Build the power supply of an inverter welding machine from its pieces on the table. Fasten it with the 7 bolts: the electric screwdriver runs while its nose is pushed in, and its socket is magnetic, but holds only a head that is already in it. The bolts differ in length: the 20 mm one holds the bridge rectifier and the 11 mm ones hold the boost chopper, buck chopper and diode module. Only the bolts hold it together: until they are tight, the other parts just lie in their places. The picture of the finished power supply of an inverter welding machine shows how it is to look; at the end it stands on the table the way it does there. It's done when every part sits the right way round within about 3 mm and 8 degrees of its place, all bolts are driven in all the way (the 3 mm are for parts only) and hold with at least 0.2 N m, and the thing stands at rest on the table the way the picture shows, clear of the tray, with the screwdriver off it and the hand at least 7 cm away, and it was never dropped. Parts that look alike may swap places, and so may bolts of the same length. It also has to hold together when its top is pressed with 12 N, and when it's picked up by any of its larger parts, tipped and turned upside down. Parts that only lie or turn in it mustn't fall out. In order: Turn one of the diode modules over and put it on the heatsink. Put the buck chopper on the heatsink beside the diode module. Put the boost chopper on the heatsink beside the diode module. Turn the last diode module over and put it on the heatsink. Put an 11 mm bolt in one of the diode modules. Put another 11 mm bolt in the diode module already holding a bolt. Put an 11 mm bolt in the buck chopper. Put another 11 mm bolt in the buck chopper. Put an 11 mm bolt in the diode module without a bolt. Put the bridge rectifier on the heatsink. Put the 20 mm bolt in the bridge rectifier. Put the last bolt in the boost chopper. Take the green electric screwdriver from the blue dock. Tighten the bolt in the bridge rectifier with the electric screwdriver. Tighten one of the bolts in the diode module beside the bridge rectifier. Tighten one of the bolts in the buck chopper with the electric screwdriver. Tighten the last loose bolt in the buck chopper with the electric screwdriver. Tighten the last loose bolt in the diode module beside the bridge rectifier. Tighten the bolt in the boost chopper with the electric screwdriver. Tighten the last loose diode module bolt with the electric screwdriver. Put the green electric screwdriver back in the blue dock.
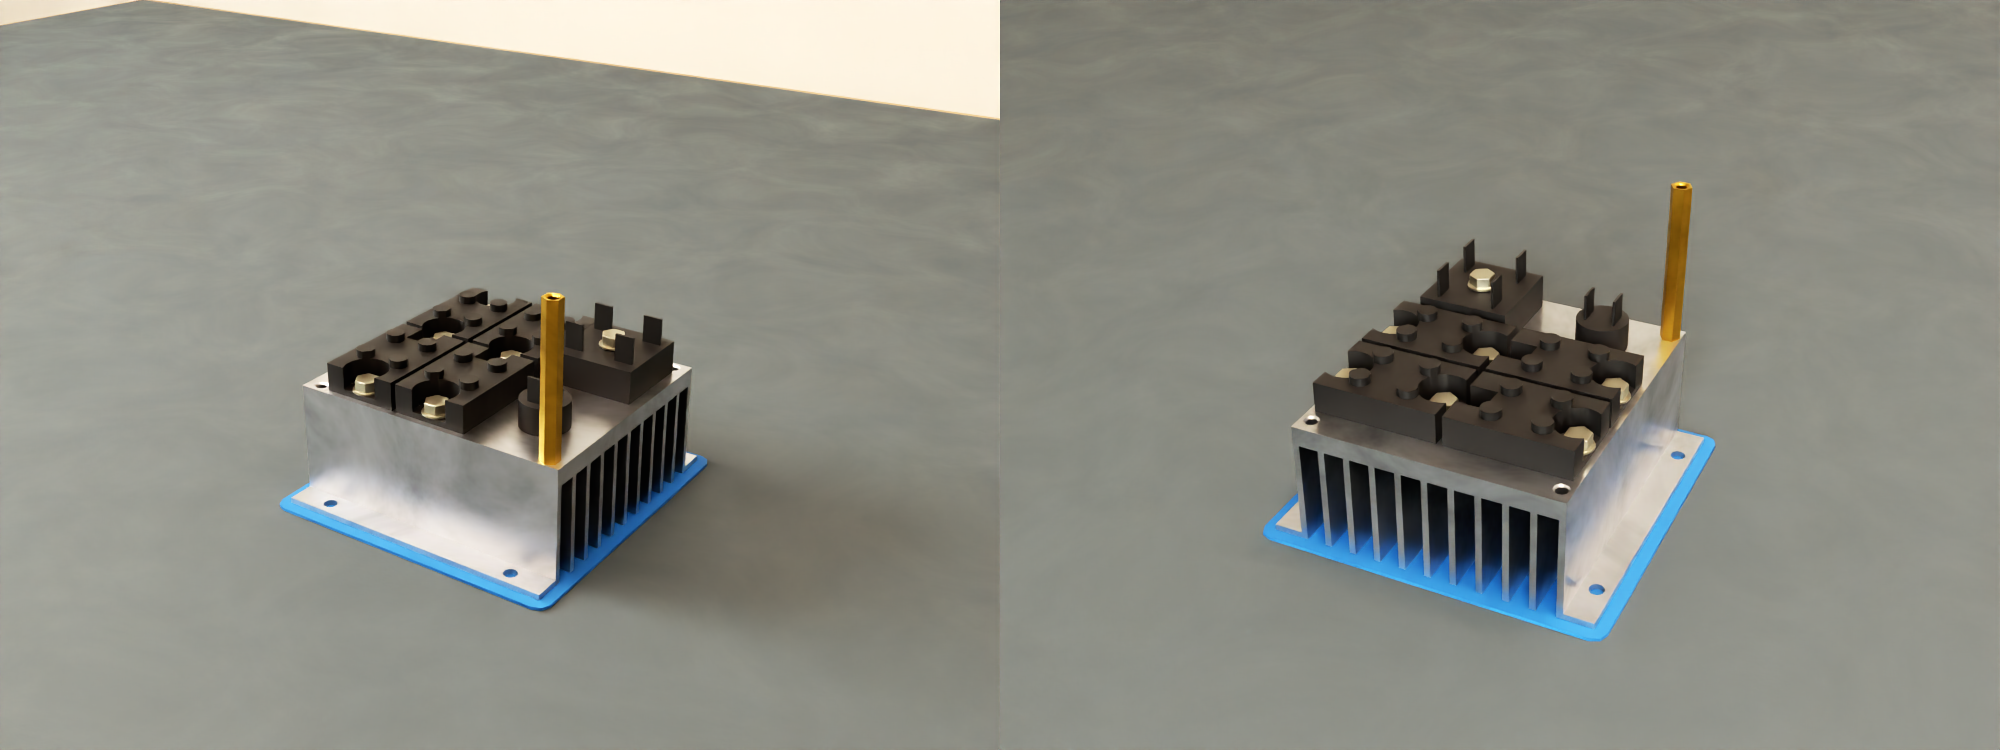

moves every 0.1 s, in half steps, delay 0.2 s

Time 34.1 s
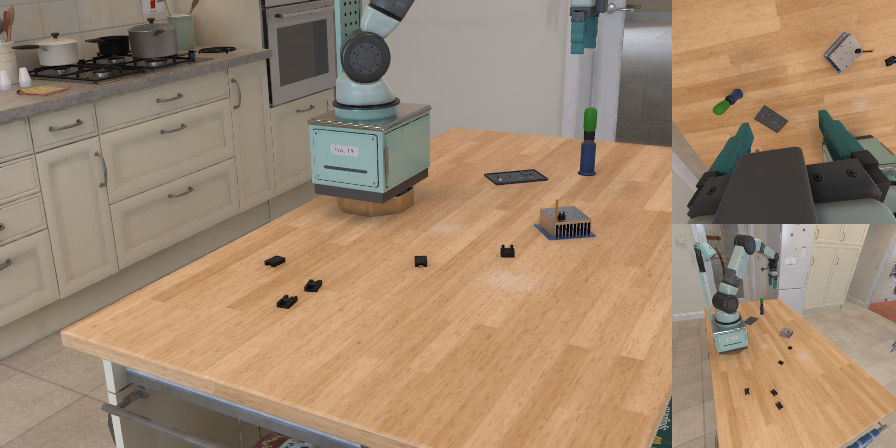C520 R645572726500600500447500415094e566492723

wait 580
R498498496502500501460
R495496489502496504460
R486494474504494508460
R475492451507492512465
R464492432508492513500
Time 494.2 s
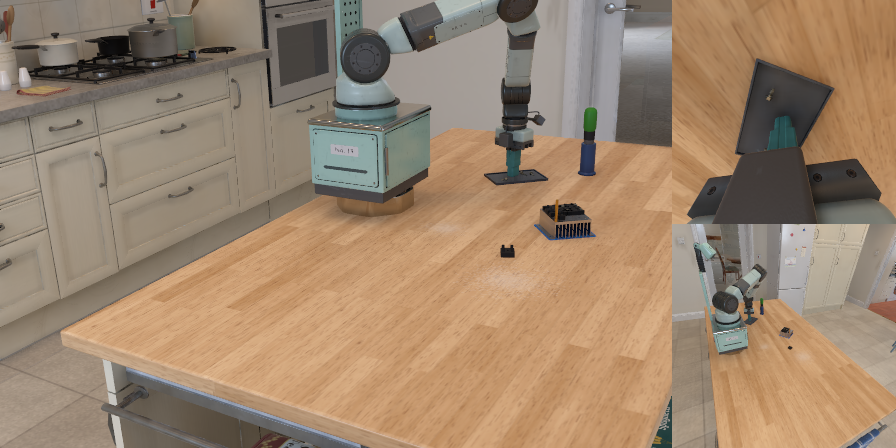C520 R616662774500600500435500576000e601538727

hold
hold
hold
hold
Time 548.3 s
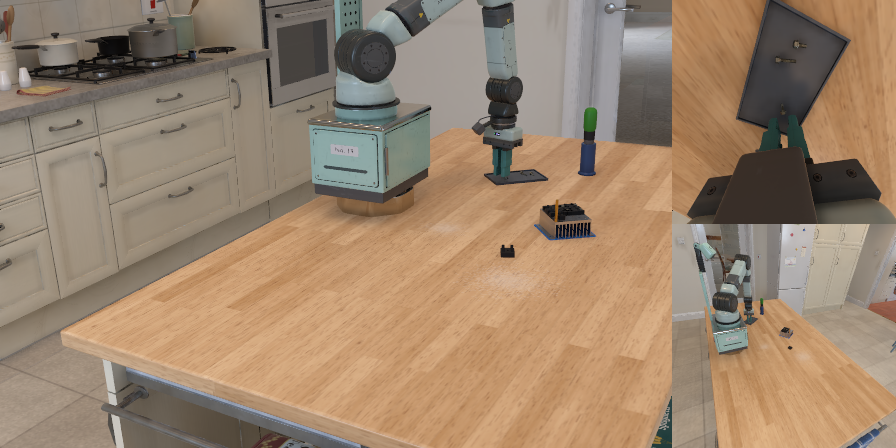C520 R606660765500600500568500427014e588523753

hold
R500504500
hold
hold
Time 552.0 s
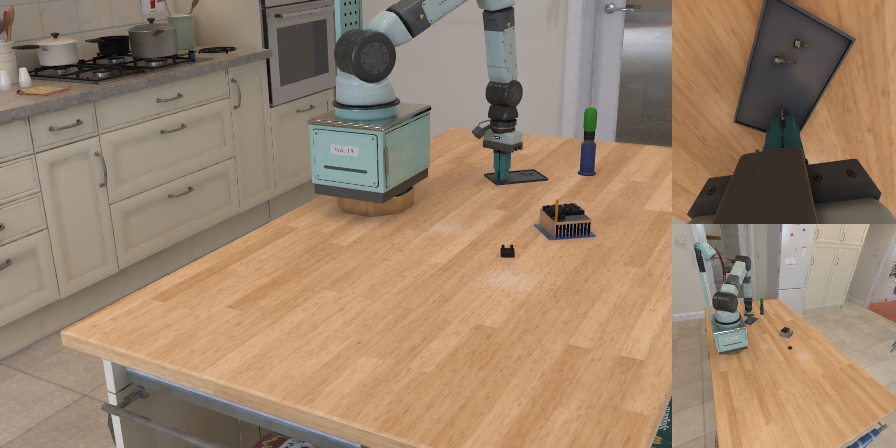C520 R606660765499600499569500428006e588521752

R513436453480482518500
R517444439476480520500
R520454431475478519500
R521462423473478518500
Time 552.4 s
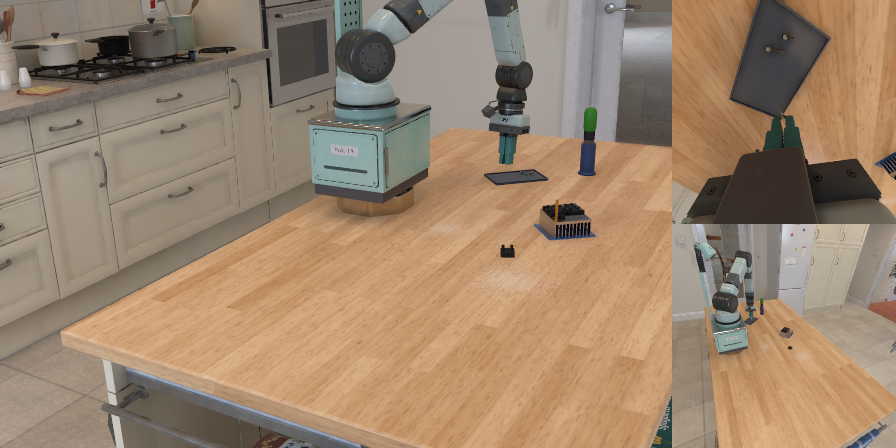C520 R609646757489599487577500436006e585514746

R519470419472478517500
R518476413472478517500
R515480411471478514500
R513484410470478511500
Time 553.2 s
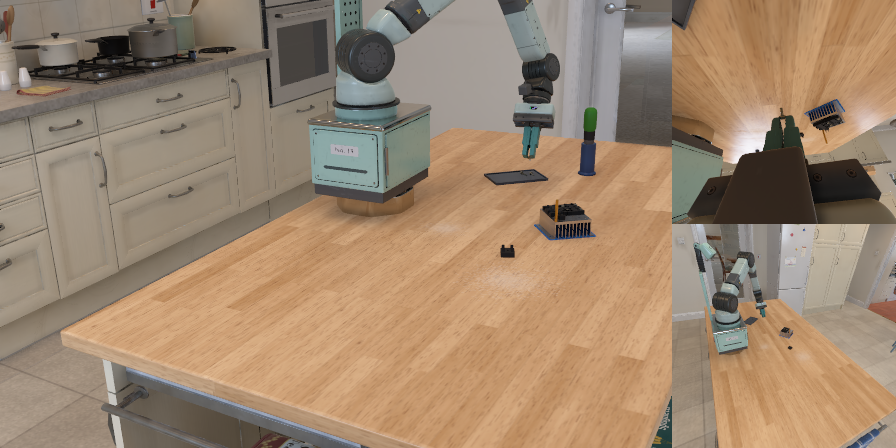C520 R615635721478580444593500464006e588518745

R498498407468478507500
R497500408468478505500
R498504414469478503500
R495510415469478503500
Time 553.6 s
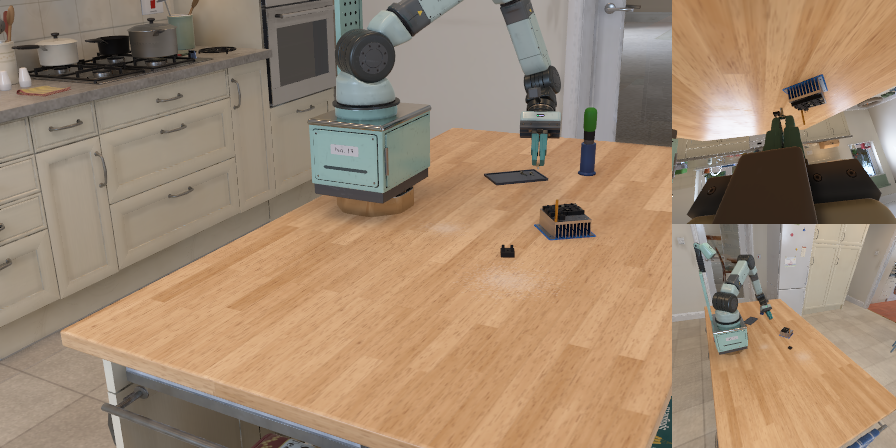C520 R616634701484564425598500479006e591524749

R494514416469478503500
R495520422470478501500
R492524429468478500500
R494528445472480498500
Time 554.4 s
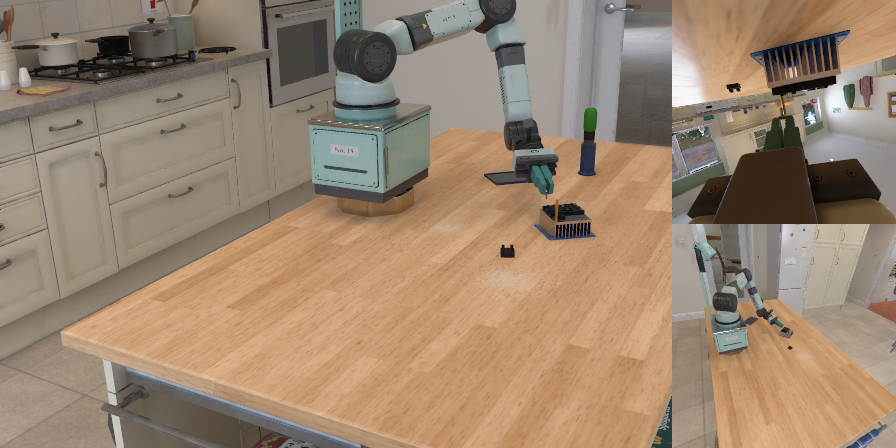C520 R614642673509527404600500509006e596554763

hold
R500502500
hold
hold
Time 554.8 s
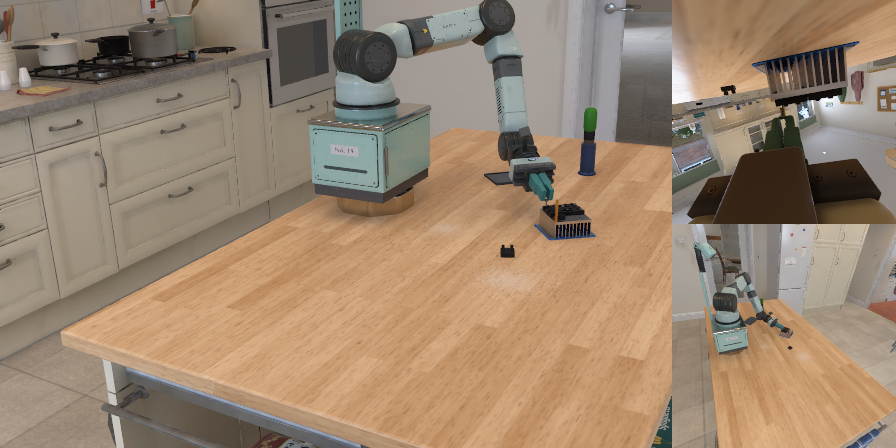C520 R614643672511525404599500511006e596556764

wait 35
R500502500
R498506499
R498510499
R498514499
R498512499
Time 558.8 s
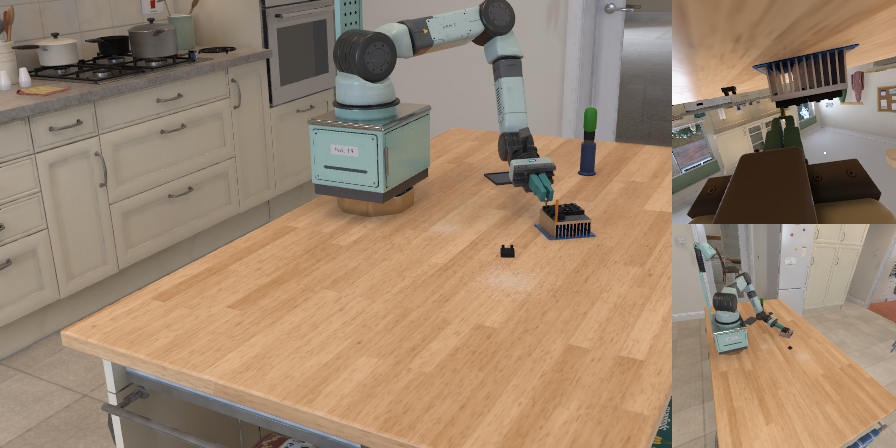C520 R614644672511525404599500511006e596557764

R498508499
R500504500
R500504500
hold
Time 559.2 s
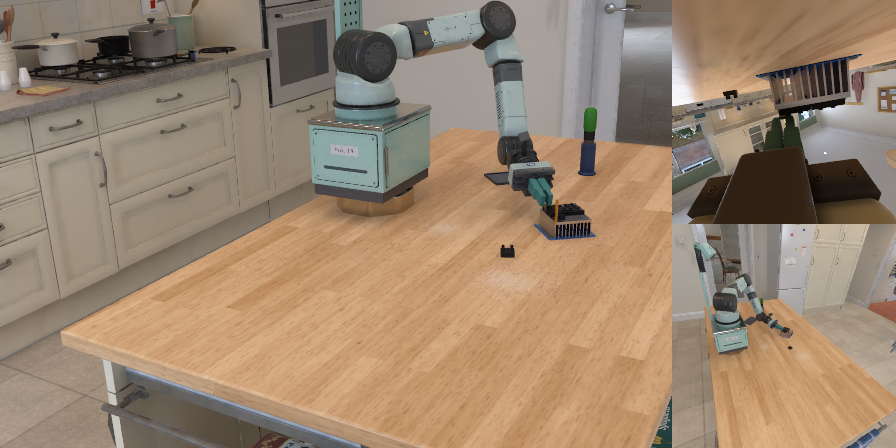C520 R613646672511525404599500511006e596559764

hold
R500504500
hold
hold
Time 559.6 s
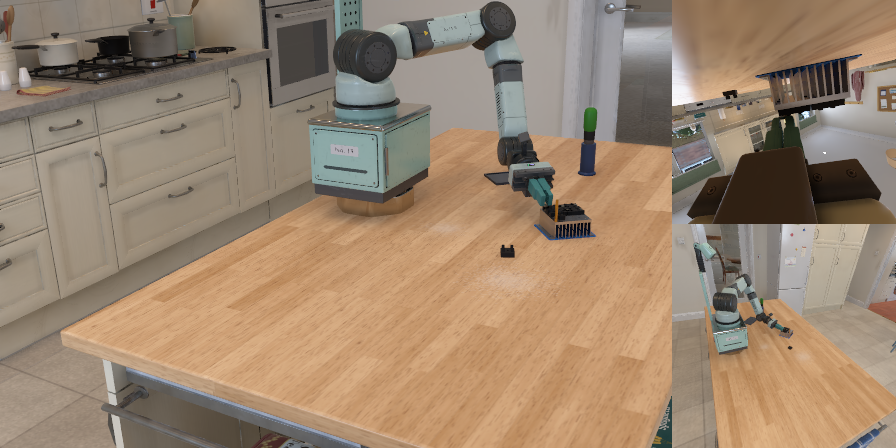C520 R613646672511524404599499511006e596559764

hold
hold
R497500501
R497498501
R500498500
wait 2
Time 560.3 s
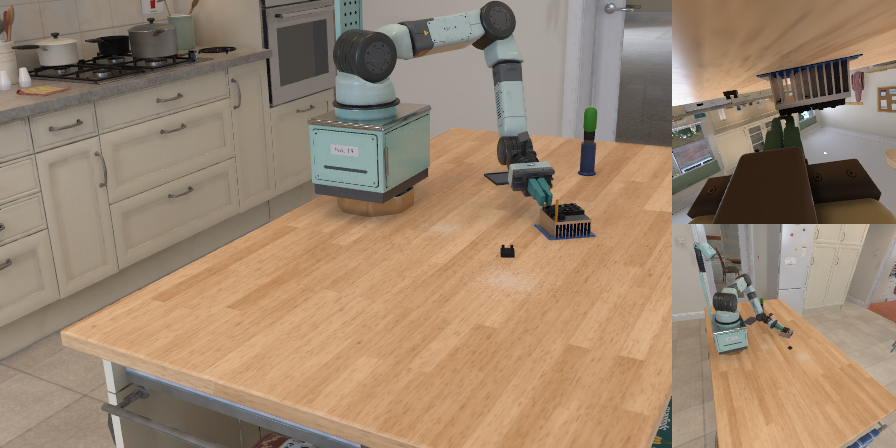C520 R613646672511525404599500511006e596559764

R500502500
hold
R500502500
R500504500
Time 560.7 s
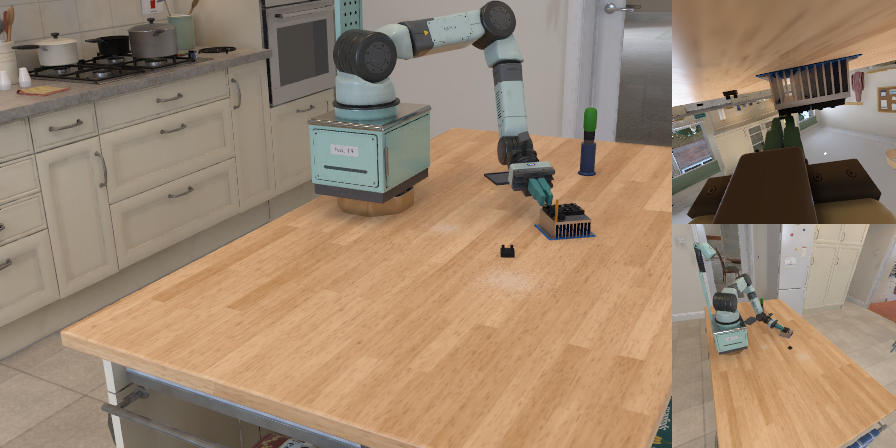C520 R613646672511525404599500511006e596559764

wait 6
R500502500
R500500500
R500498500
hold
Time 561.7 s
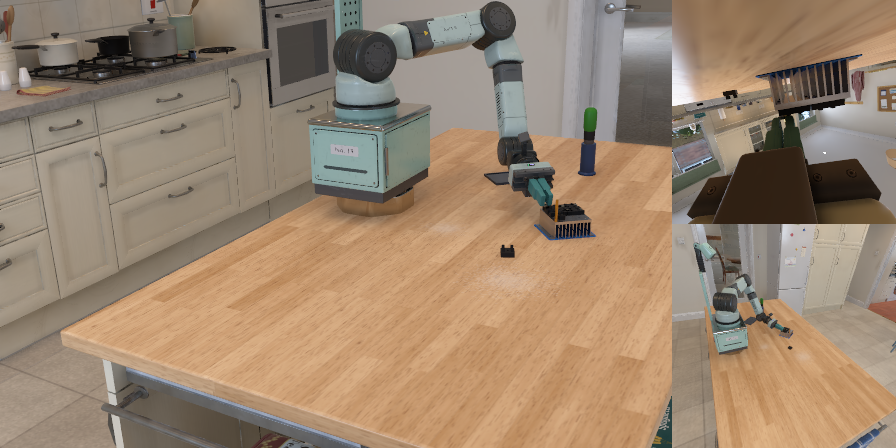C520 R613646672511524404599499511006e596559764

hold
R502500501
R500502500
hold
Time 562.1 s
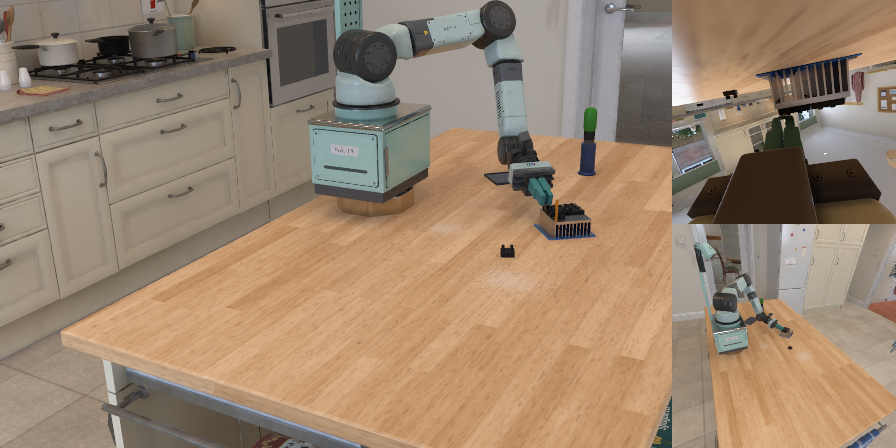C520 R613646672511525404599500511006e596559764

R499502497
R500504500
R500504500
hold
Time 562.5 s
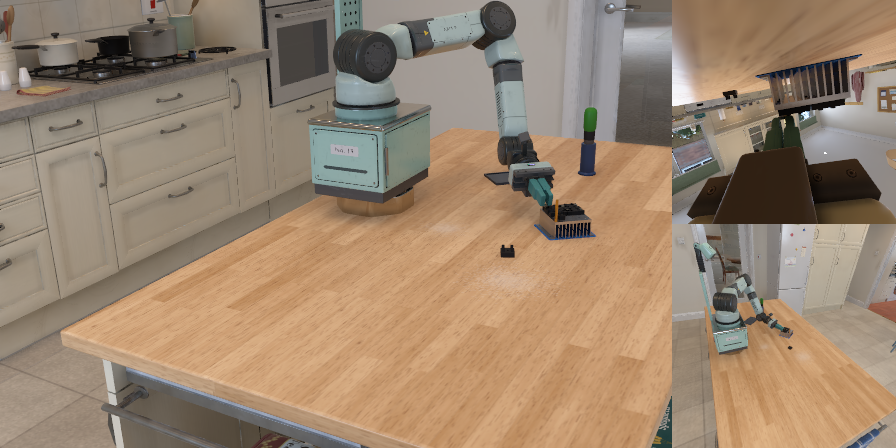C520 R613646672511525404599499511006e596559764

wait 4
R500502500
R503498499
hold
R500498500
R499500502
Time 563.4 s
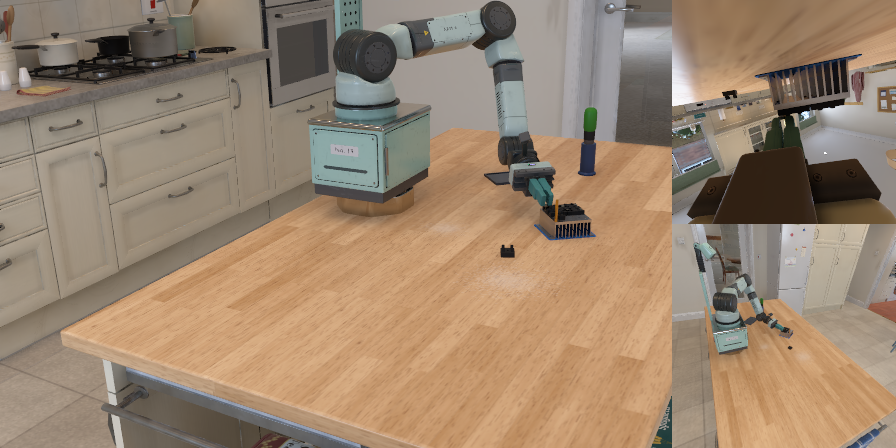C520 R614646672511525404599500511006e596559763

R499502502
hold
R500504500
hold
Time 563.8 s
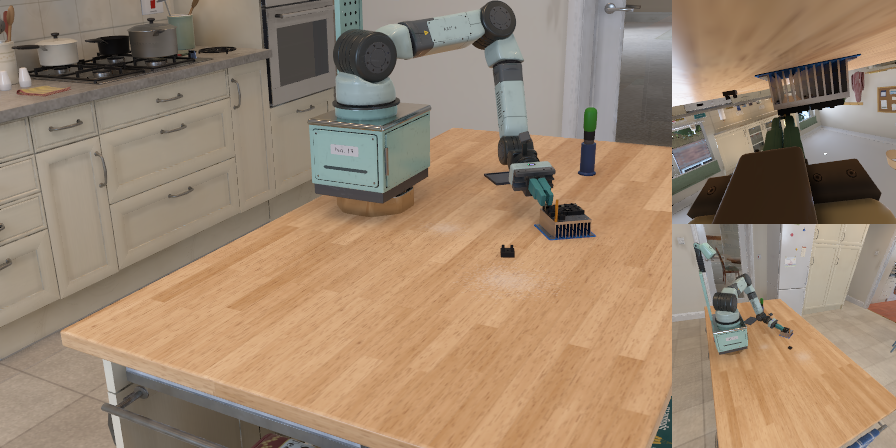C520 R614646672511525404599500511006e596559764

R500504500
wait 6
R500502500
R500498500
hold
hold
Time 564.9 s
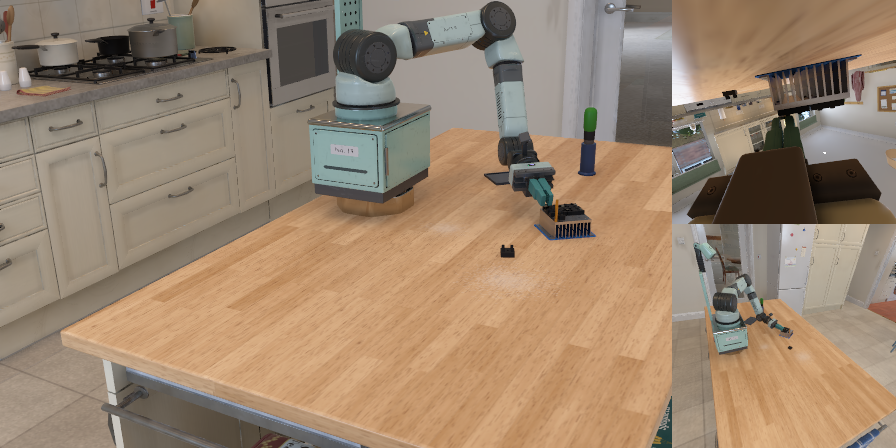C520 R614646672511525404599500511006e596559764

hold
R500502500
hold
R500502500
R500504500
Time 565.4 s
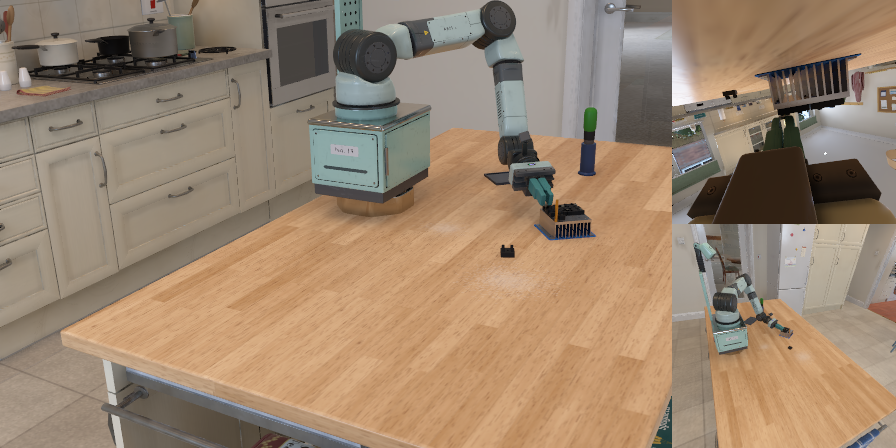C520 R614646672511525404599500511006e596559764

hold
hold
hold
hold
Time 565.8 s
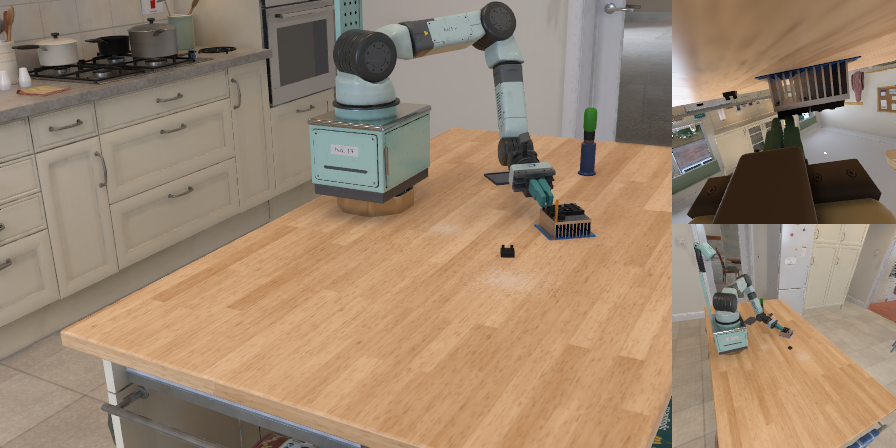C520 R614647672511525404599500511006e596559764

hold
hold
R500500500500500500514
R500500500500500500504
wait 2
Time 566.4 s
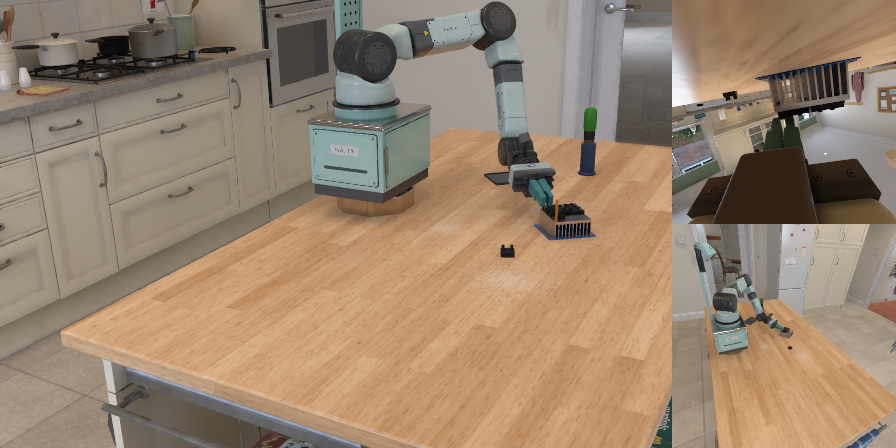C520 R614647672511525404599500511006e596559763

hold
hold
hold
hold
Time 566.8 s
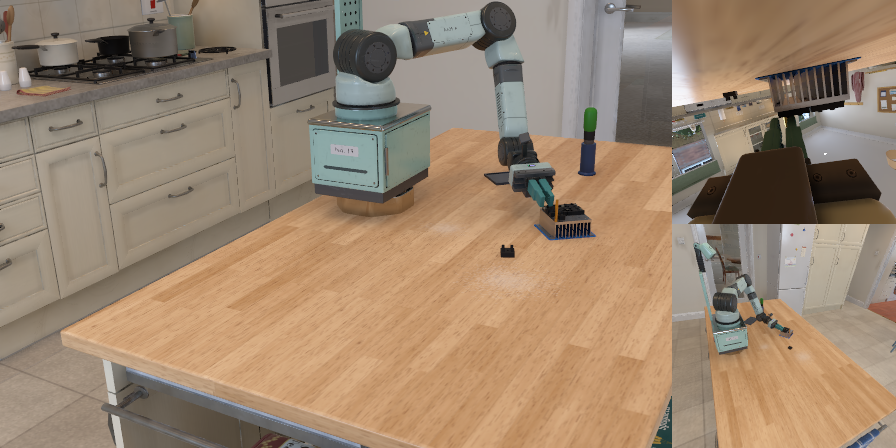C520 R614647672511525404599500511010e596559763

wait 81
R500498500
R500490500500502500500
R498478499504506501500
R496462495511514502500
R494452491516522501532
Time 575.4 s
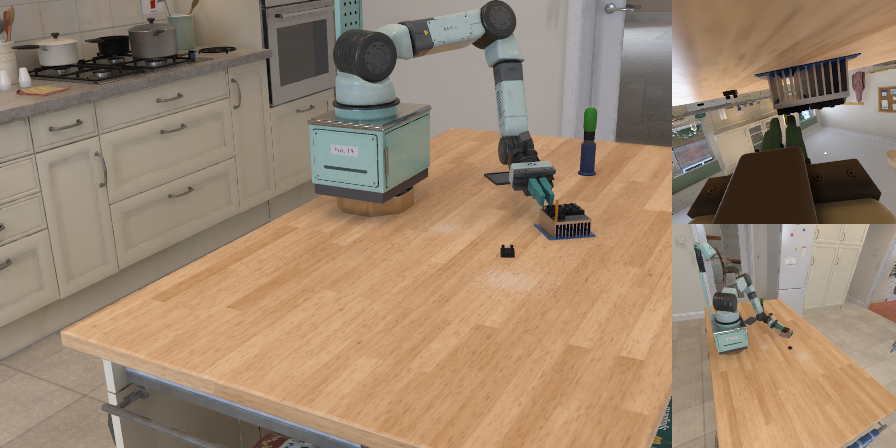C520 R613645672509526404600500509010e596556763

R492454487520528499500
R487464484522530500500
R485470480521532497500
R485476480522532496500
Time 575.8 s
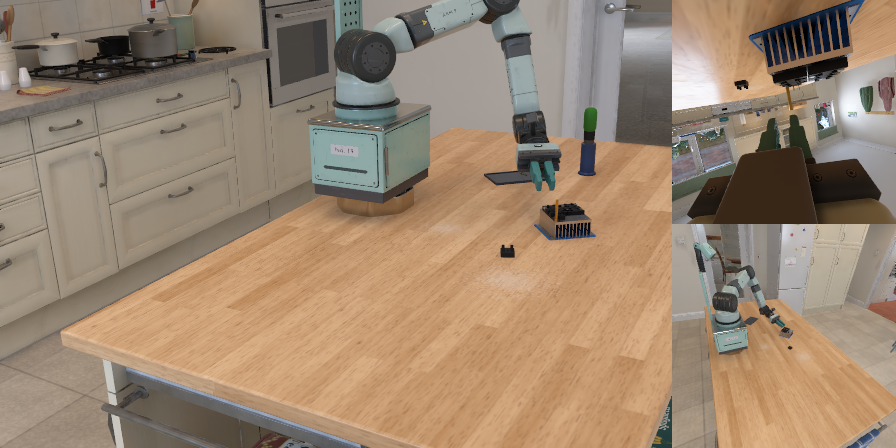C520 R611635669491539408600500491032e597538750

R484480477522532496500
R481482475522532496500
R481486475522530493500
R481490475520530492500
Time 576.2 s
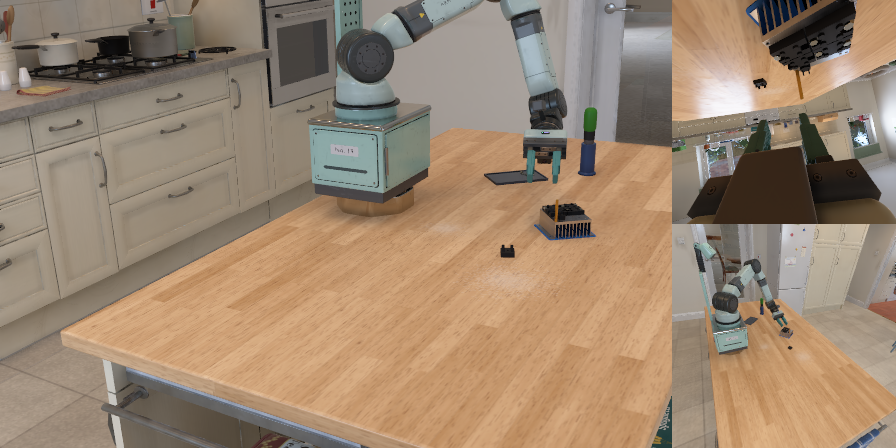C520 R608631664472554420594500467042e596526734

R480492476520532492500
R479492474520532489500
R481496475519530486500
R480498472519532486500
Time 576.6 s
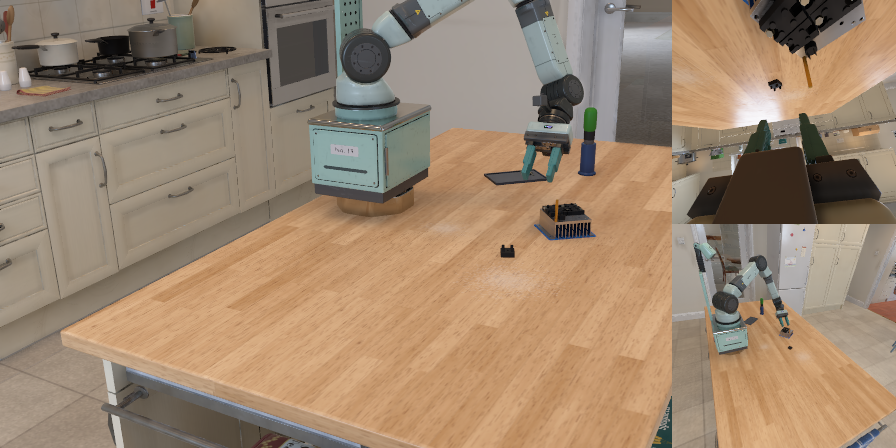C520 R604629660461565435586500449042e593520722

R479500471519532486500
R479500474516530487500
R478504473516532484500
R480506476514530483500
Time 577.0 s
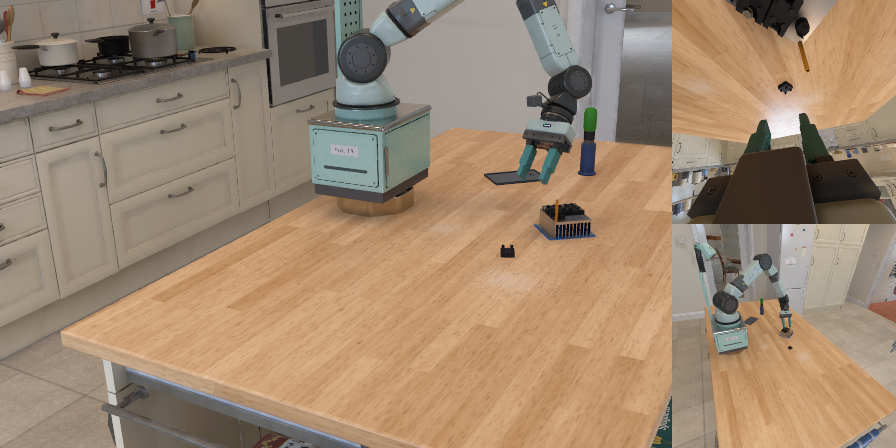C520 R599629653456578457570500428042e588515705

R479508474514532483500
R483510476512530482500
R481512475511530481500
R481514478511530481500
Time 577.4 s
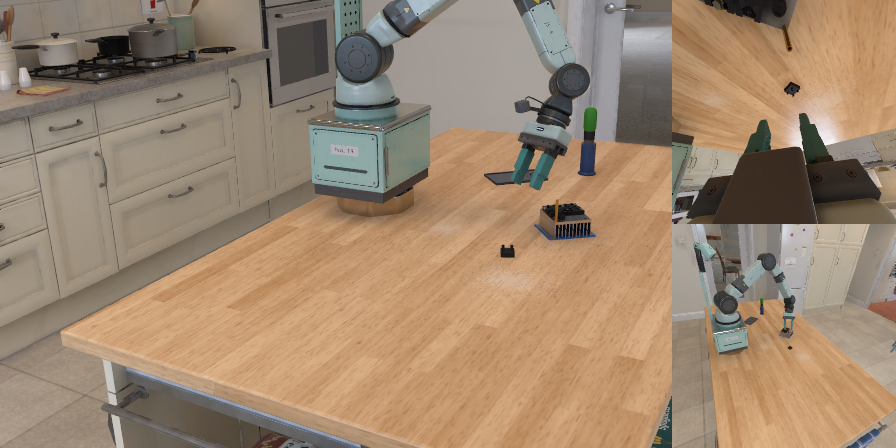C520 R594630648459588475551500414042e582512693

R481518475510532478500
R483522476509532477500
R481524478507532478500
R481528478506532480500
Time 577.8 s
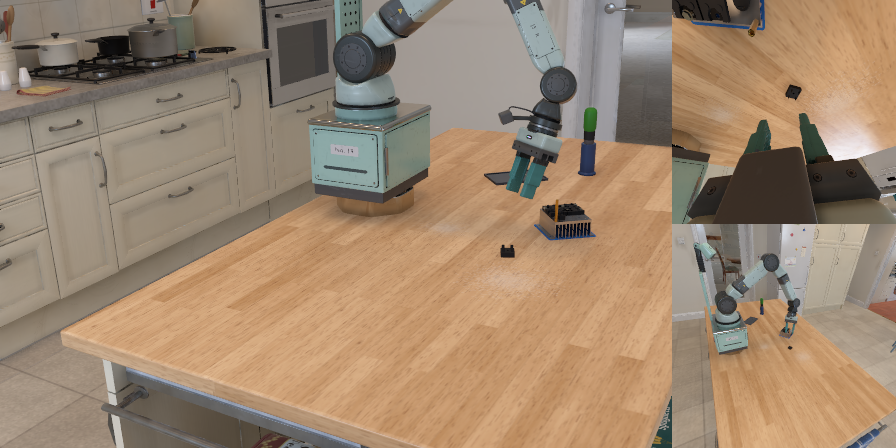C520 R590634643469594489530499405042e575512682

R483532476505530479500
R484536477503530478500
R486544481501530477500
R490550483501530477500
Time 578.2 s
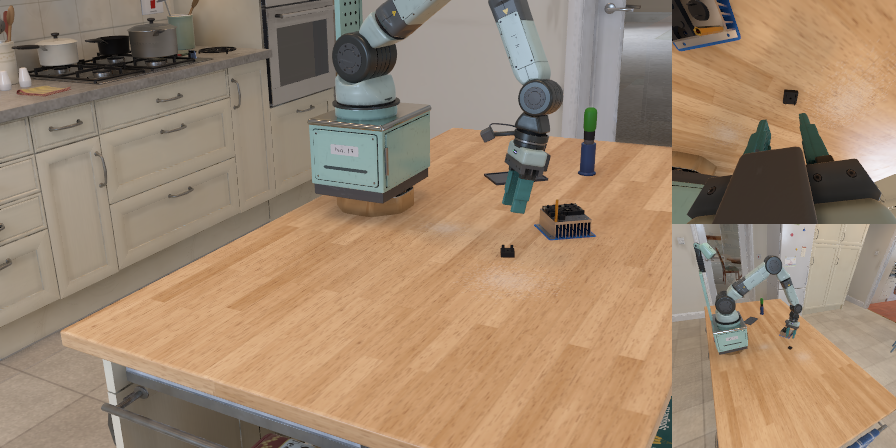C520 R587641638483598498508500400042e569513672

R492552487499526480500
R494550491499522484500
R497536498500514490500
R496524499500508493500
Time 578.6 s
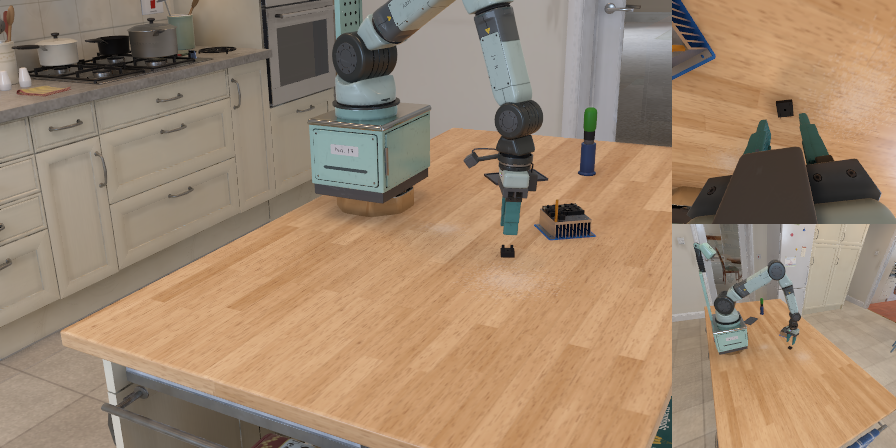C520 R585652636497600500488500401042e565519662

hold
hold
R500500500
hold
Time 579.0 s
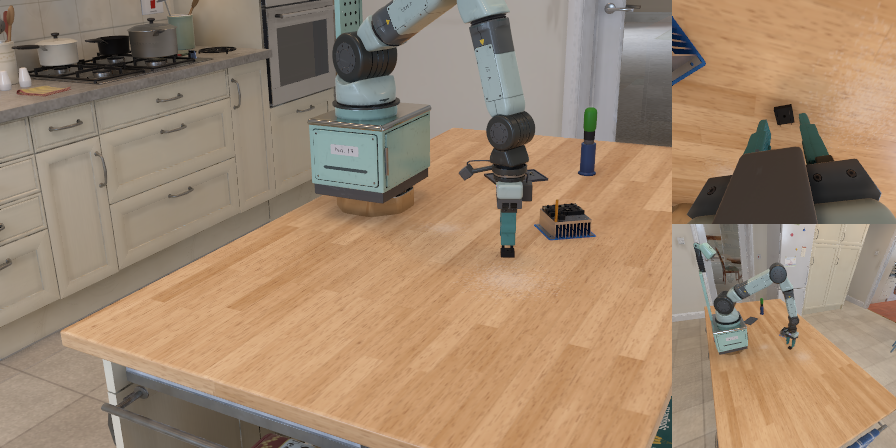C520 R584655635500600500485500401042e564521660

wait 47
R500508500
R500516500
R500524500
R500528500501500503500
R499526502
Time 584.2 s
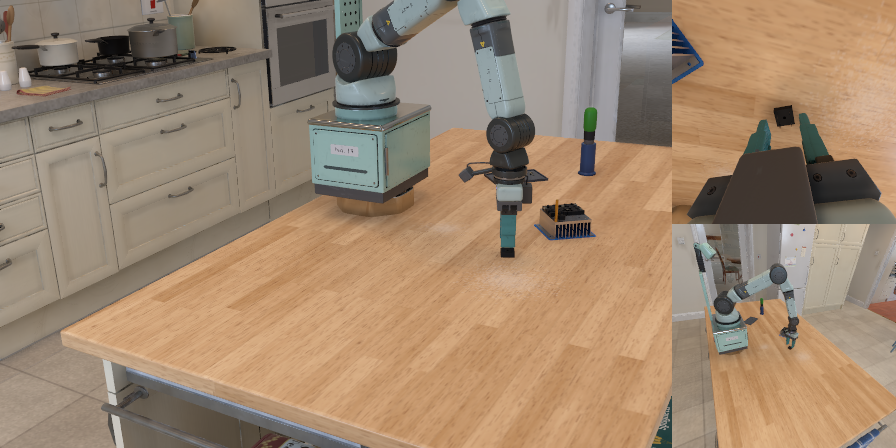C520 R584657635500600500485500401042e564523658

R500518500
R500510500
R500506500
hold
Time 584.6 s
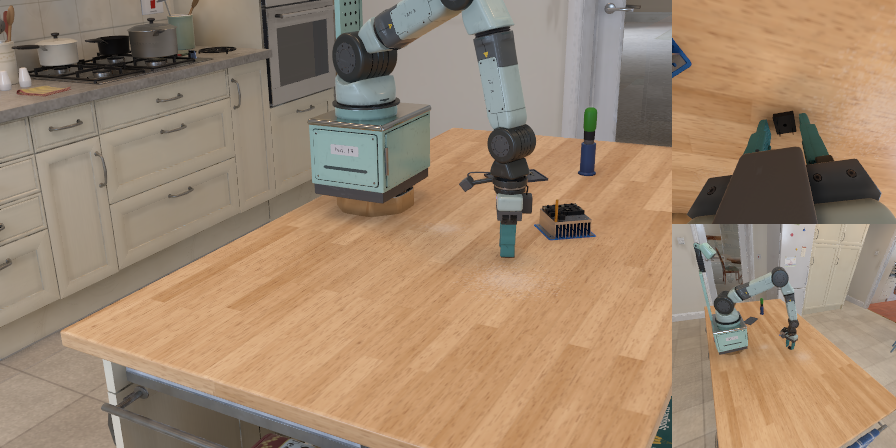C520 R584662636499600500485500401042e566527658

hold
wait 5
R500500500500500500460
R500500500500500500460
R500500500500500500462
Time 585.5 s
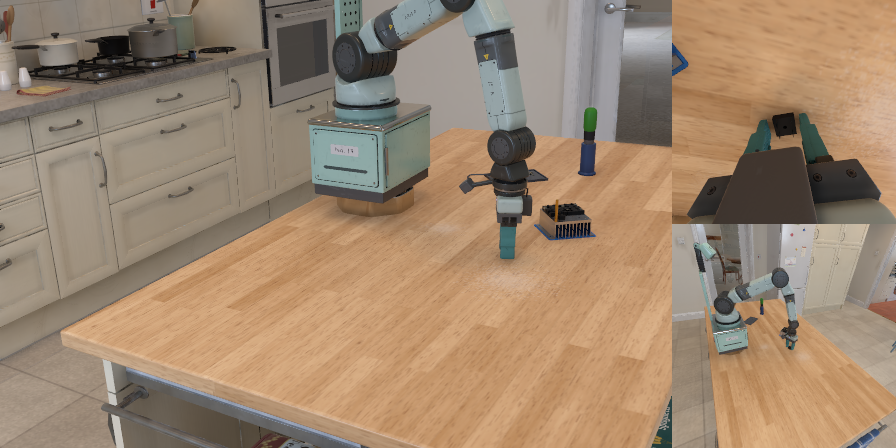C520 R584662636499600500485500401042e566527657

hold
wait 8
R500496500
R501488498500502500500
R501472498500504500500
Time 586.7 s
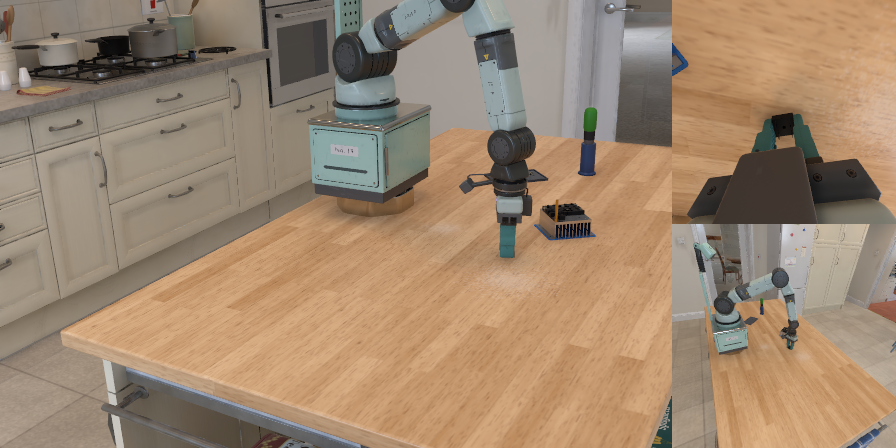C520 R584662636499600500485500401028e566527658

R503452502500510500500
R510434510500518500500
R521422515500526500500
R531422519500530500500
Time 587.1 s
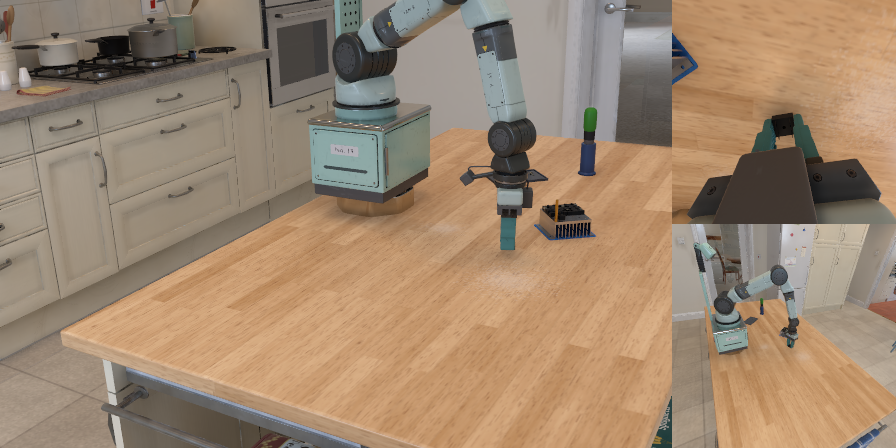C520 R584657636499600500481500402028e565522660

R539434522500534500500
R544444528500536500500
R547458527500536500500
R551466528500536500500
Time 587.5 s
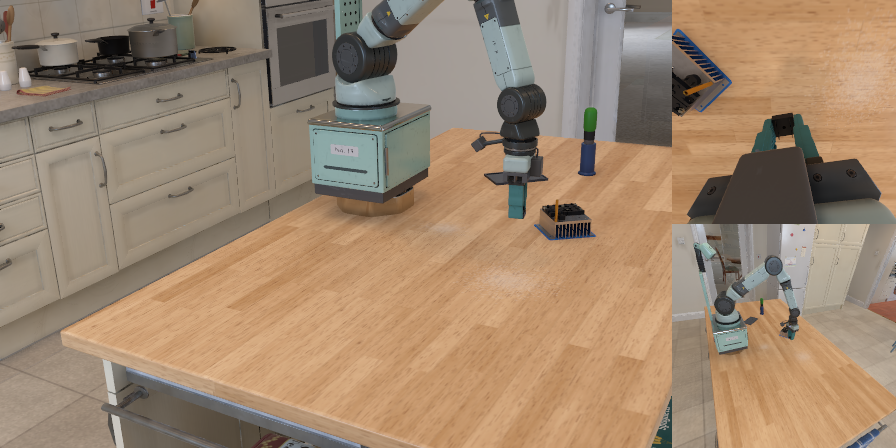C520 R591641639499600500460500408028e565511670

R548474528502536501500
R550480529500536500500
R550486529500536500500
R551492532500536500500
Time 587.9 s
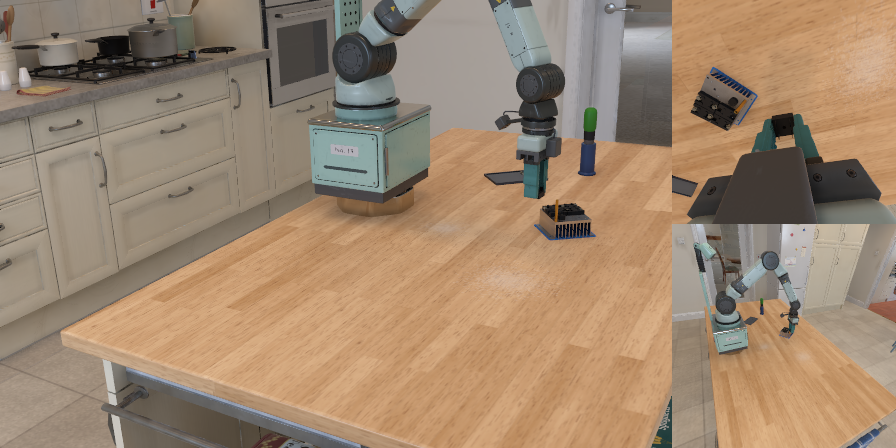C520 R601633645499600500437500422028e570508680

R551500532501536498500
R549510531501534498500
R549516531500536500500
R547520530500536500500
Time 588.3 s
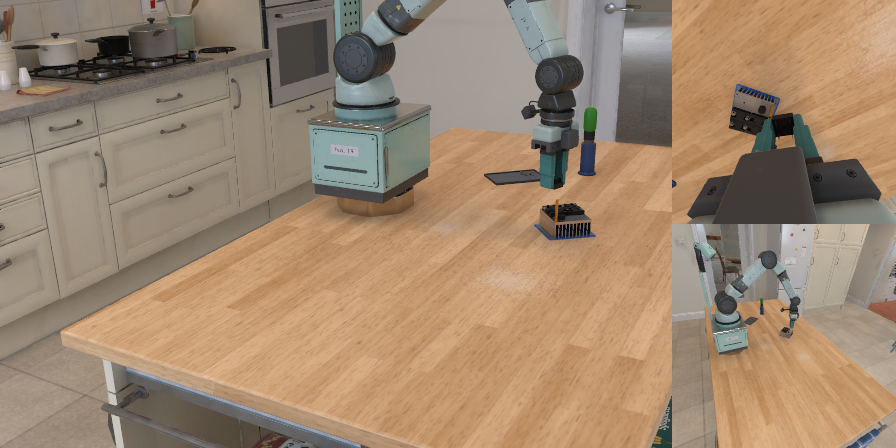C520 R612631652499600501419500442028e576509688

R543526529500536500500
R540532527500534500500
R537542523498532499500
R528546516498528499500
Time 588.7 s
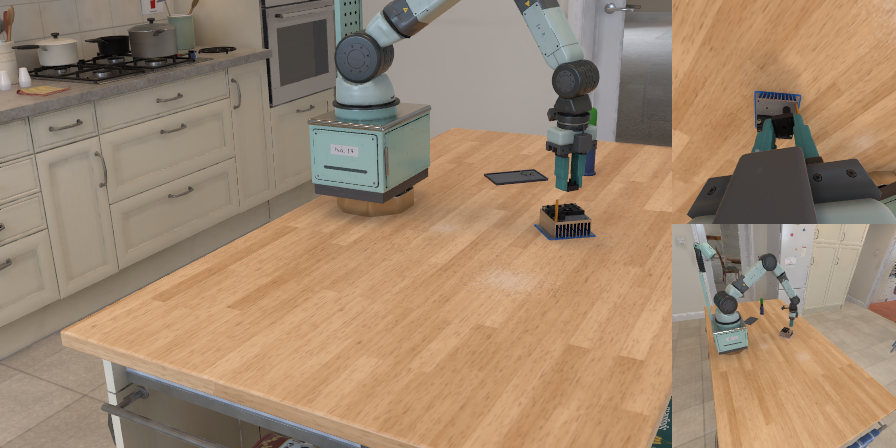C520 R623636659500600501405500468028e586516695

R518546510500522500500
R508538503500514500500
R504526501
R503514499501502498500
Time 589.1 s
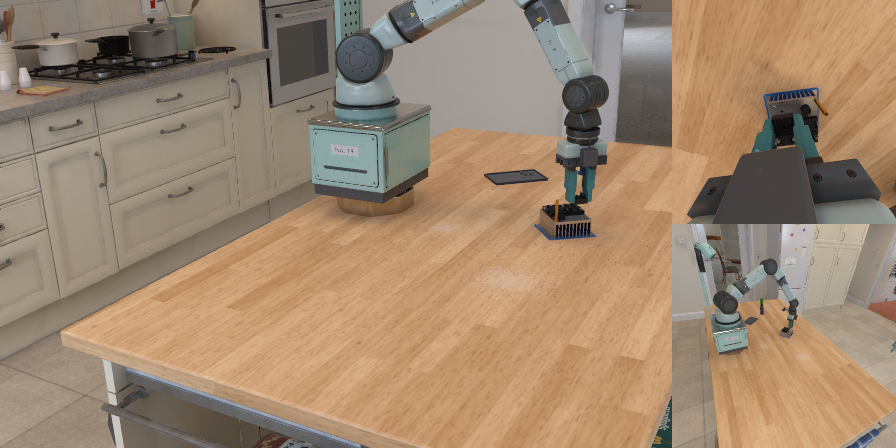C520 R628646662500600501401500487028e592524696

hold
hold
hold
hold
